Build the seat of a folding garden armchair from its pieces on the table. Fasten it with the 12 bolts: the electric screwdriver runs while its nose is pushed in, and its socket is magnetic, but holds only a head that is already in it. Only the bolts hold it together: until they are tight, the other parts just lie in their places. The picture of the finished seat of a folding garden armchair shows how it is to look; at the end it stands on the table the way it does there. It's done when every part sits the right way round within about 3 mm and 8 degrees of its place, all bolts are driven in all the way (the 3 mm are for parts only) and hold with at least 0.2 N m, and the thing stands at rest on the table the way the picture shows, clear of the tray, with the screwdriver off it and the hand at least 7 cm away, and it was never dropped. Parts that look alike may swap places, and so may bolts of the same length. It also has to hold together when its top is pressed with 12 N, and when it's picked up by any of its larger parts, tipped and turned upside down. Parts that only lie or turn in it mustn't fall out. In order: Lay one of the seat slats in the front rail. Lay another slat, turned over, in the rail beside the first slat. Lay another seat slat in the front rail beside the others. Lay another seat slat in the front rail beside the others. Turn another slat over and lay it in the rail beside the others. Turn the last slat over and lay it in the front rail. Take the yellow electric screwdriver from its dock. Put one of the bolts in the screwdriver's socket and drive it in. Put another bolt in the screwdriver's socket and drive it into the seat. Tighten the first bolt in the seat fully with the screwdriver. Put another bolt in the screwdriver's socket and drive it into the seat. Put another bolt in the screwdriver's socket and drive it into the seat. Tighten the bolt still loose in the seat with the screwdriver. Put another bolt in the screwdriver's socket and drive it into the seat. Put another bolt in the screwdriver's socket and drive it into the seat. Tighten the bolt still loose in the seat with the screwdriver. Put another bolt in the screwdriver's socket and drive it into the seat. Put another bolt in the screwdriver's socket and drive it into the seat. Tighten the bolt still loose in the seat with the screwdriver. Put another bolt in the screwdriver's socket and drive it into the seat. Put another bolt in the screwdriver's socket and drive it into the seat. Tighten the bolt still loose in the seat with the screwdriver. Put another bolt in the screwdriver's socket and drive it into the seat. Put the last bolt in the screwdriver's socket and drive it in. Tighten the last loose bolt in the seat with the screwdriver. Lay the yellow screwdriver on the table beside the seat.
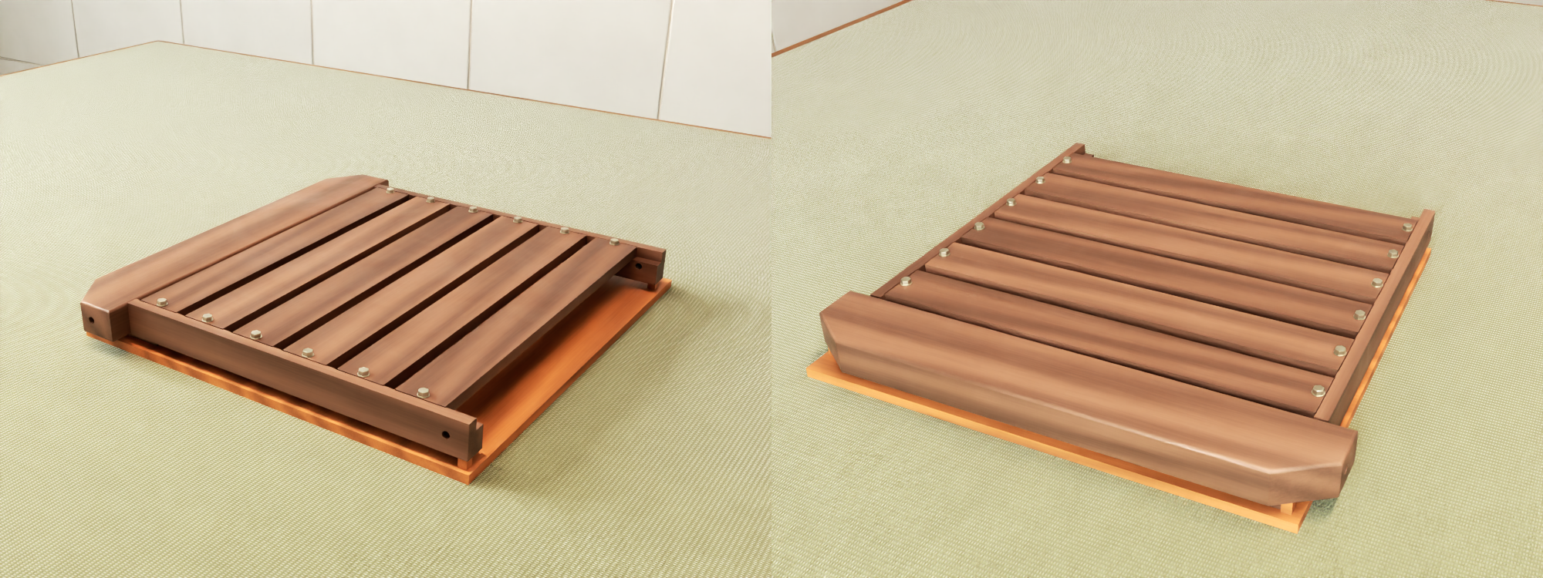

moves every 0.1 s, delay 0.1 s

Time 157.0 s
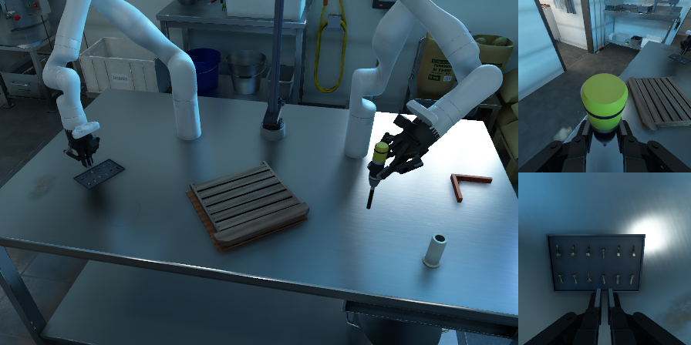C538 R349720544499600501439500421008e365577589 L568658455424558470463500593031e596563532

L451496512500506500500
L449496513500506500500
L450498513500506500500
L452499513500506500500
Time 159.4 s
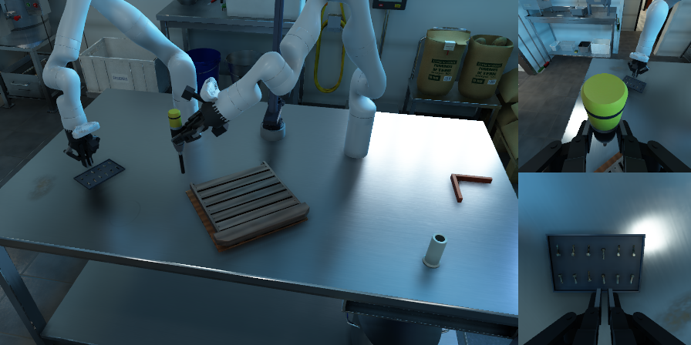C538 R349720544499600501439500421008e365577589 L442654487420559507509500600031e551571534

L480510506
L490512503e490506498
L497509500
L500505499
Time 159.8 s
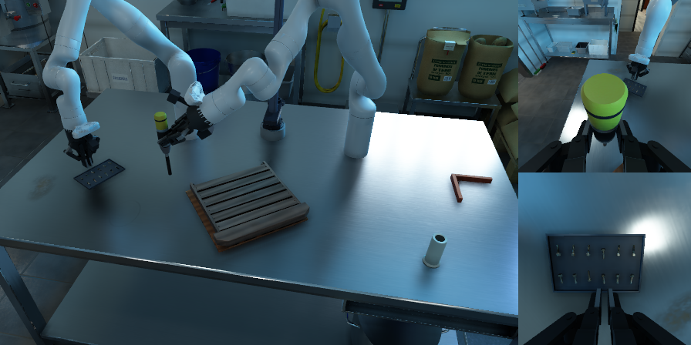C538 R349720544499600501439500421008e365577589 L436659489419558508510500599031e546574533

L501501498499500500500
hold
hold
hold
hold
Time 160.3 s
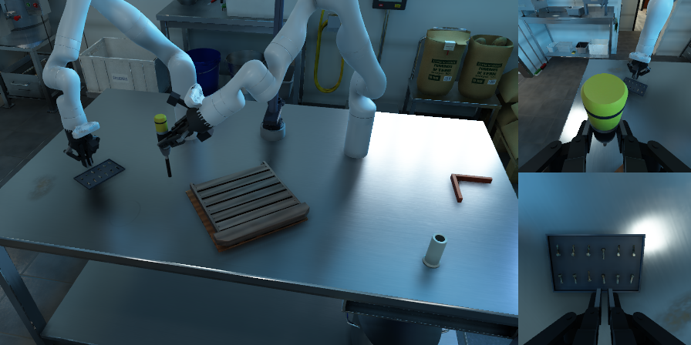C538 R349720544500600501439500421008e365577589 L436659488419559508510500599031e546574533

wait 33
R501501500
R502503500500499500500
R503506499
R503506499500499500500
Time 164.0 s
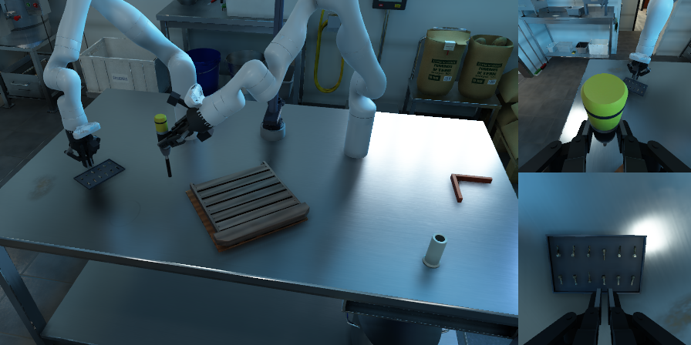C538 R350721544499600501439500421008e364577588 L436659488419559508510500599031e546574533

R503506499500499500500
R502507500500499500500
R502507500500499500500
R501505500
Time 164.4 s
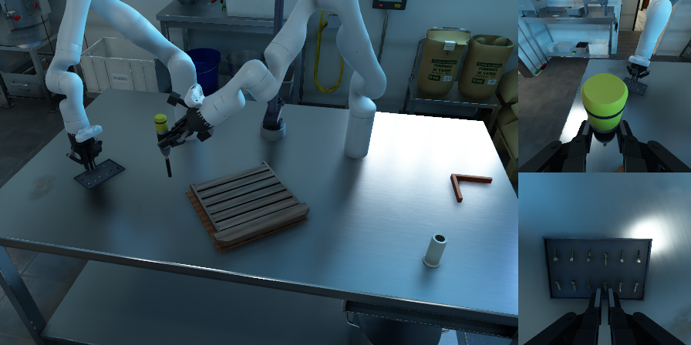C538 R351724543500600501440500420008e363578586 L436659488419559508510500599031e546574533

R500504499
R500504500
R501503500
R501503499
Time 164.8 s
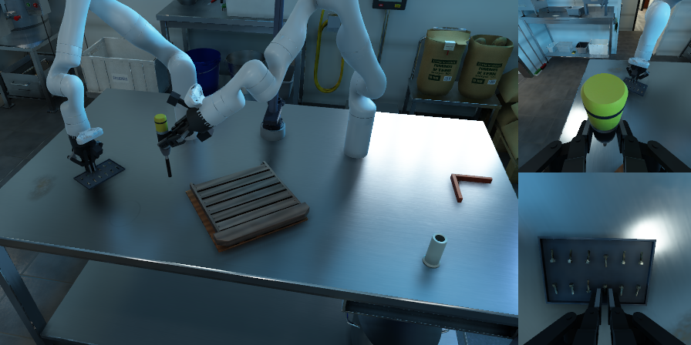C538 R351726543500600501440500420008e363579585 L436659488419559508510500599031e546574533

R501503499
R500502500
R500501501
hold
R500501501500500500495
hold
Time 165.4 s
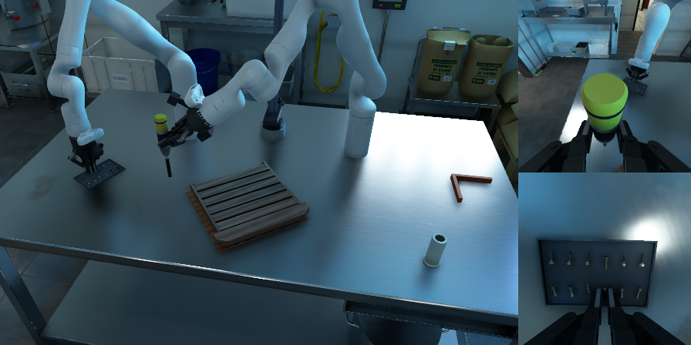C538 R351726543499600500440500420008e363579584 L436659488419559508510500599031e546574533

hold
hold
hold
hold
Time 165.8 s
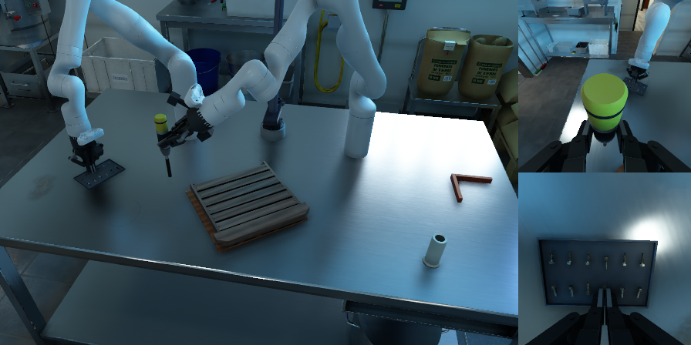C538 R351726543499600500440500420002e363579585 L436659488419559508510500599031e546574533

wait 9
R500500500
R500498500
R499494500
R499490500
R499487500
R500485499
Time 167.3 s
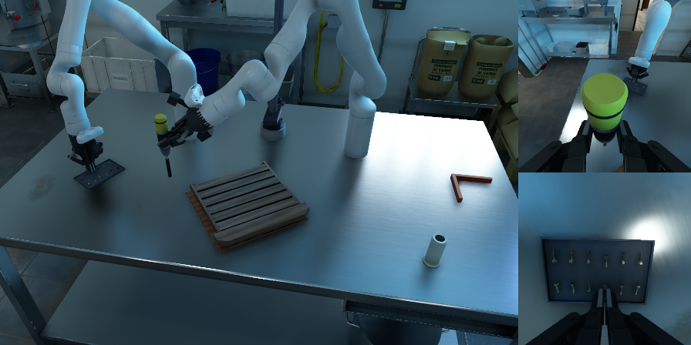C538 R351723543499600500440500420002e364578587 L436659488419559508510500599031e546574533

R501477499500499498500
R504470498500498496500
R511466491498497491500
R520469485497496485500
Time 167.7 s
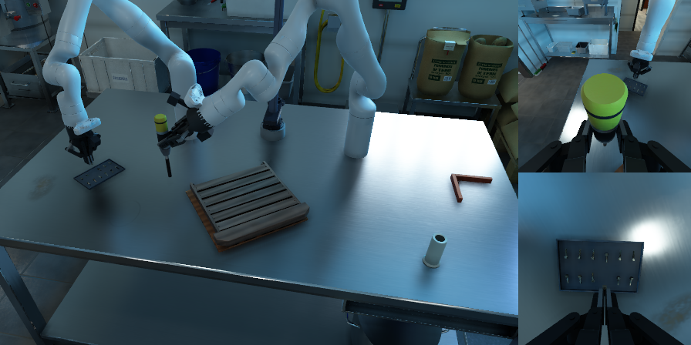C538 R352713542503600500442502419002e367574594 L436659488419559508510500599031e546574533

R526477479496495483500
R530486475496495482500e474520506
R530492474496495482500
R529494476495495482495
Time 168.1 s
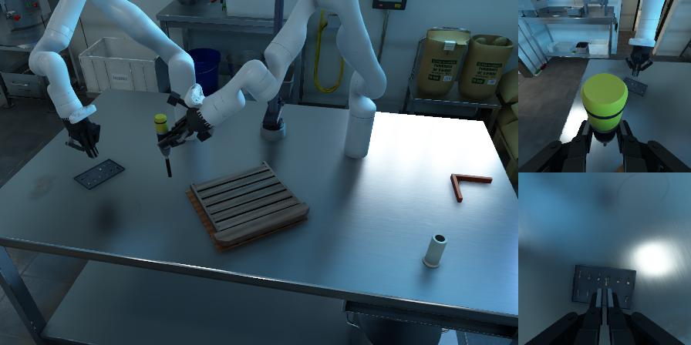C538 R364704533526597495449510414005e359580597 L436659488419559508510500599031e546574533

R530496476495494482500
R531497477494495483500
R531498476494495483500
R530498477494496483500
